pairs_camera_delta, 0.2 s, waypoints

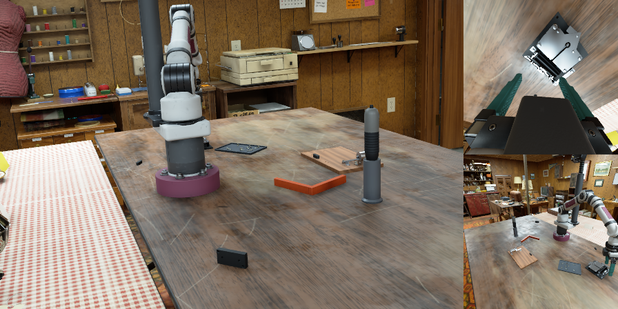R -151 -96 1981, -6 96 29, -59 20 -78, 80. Camera 450, -7 -97 -25

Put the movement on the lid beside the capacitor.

position x=+1 y=+0 z=-1 rotation rx=-2.6 ry=-8.3 rz=-3.2
